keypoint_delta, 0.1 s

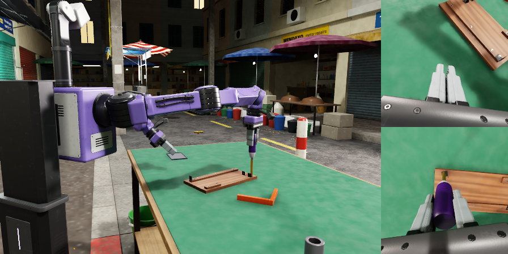R 277 268 1284, -3 100 3, -62 0 -79, 31. L -86 337 1397, 74 67 -6, -8 0 -100, 7. Base. Camera 1203, 0 15 99, 100 0 0

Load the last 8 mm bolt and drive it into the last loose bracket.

R499500498495501493506501508 L500500500499500495500500504 B500500500
